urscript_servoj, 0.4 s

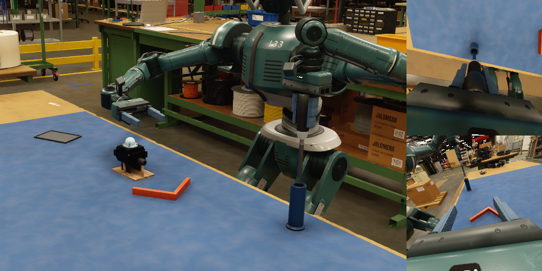R joints 63 53 -77 88 -20 60 -97, 468 -108 943, -8 99 -14, 100 8 0, 84. L joints 112 82 -88 115 -78 109 35, 350 389 1040, 0 1 -100, 0 -100 -1, 34. Torso joints 344. Base. Camera 1303 1201 1377, -60 -75 -30, -79 62 2
servoj([1.0911, 0.9233, -1.3464, 1.5344, -0.3422, 1.0399, -1.6935]) # right
rq_move(61) # right
servoj([1.9509, 1.4293, -1.5424, 2.0055, -1.3545, 1.9110, 0.6111]) # left
rq_move(176) # left
set_torso([0.344])
set_base([0.000, 0.000, 0.0000])

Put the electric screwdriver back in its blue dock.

servoj([1.0918, 0.9238, -1.3469, 1.5352, -0.3431, 1.0396, -1.6928]) # right
servoj([1.9158, 1.4511, -1.5581, 2.0278, -1.3829, 1.8677, 0.6019]) # left
rq_move(255) # left
set_base([0.000, 0.000, -0.0001])
